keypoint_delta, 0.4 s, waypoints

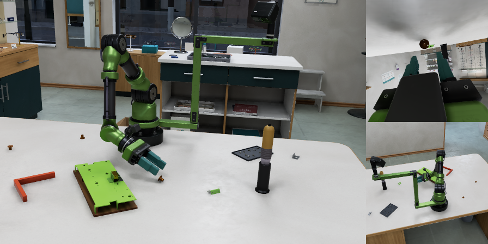R -63 563 1229, 82 44 -36, 40 0 92, 43. Camera 612, 1 31 95, 100 -4 0

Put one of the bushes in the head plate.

R501529500499501499500501498
